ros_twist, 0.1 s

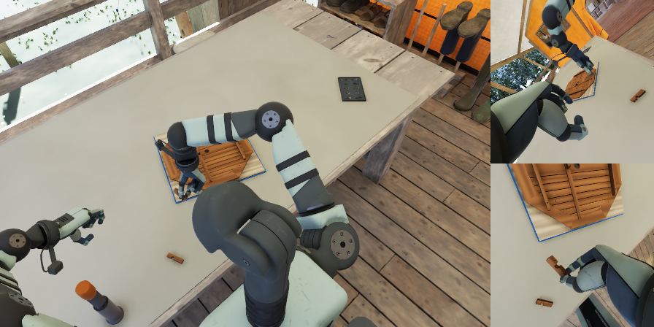R 495 -97 115, -11 67 -74, -8 -74 -66, 0, tips 13 30 104, 14 46 105, 5 37 57, -8 35 50. L 510 146 199, -3 -31 -95, -30 91 -28, 16, tips 14 -19 91, 14 -59 91, 5 -36 62, -8 -34 55. Base. Camera -71 130 994, 48 -39 -79, -67 -74 -4

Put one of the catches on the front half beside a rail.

right_twist: {linear: {x: 0.030, y: -0.208, z: -0.039}, angular: {x: -0.64, y: 0.05, z: -0.24}}
right_gripper: {position: 0.000}
right_thumb: {thumb_x: 0.000, thumb_y: 0.000, thumb_z: 0.000}
right_index: {index_x: 0.000, index_y: 0.000, index_z: 0.000}
right_middle: {middle_x: 0.000, middle_y: 0.000, middle_z: 0.000}
right_ring: {ring_x: 0.000, ring_y: 0.000, ring_z: 0.000}
left_twist: {linear: {x: 0.000, y: 0.000, z: 0.000}, angular: {x: 0.00, y: 0.00, z: 0.00}}
left_gripper: {position: 0.016}
left_thumb: {thumb_x: 0.000, thumb_y: 0.000, thumb_z: 0.000}
left_index: {index_x: 0.000, index_y: 0.000, index_z: 0.000}
left_middle: {middle_x: 0.000, middle_y: 0.000, middle_z: 0.000}
left_ring: {ring_x: 0.000, ring_y: 0.000, ring_z: 0.000}
cmd_vel: {linear: {x: 0.000, y: 0.000}, angular: {z: 0.00}}
